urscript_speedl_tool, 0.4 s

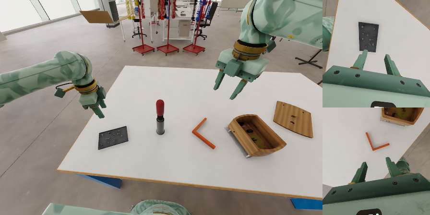R 224 240 297, 0 100 0, 60 -1 -80, 54. L -265 367 315, 0 100 0, -20 0 98, 50. Base. Head 6 48. Camera 1299, 0 74 67, 100 0 0

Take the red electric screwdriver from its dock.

speedl(in_tool([-0.173, -0.148, 0.002, 0.00, 0.02, -0.53]), a=5) # right
rq_move(130) # right
speedl(in_tool([0.011, 0.002, 0.002, 0.00, 0.00, 0.00]), a=5) # left
rq_move(139) # left
set_base([0.000, 0.000, 0.000])
set_head([0.00, 0.00])
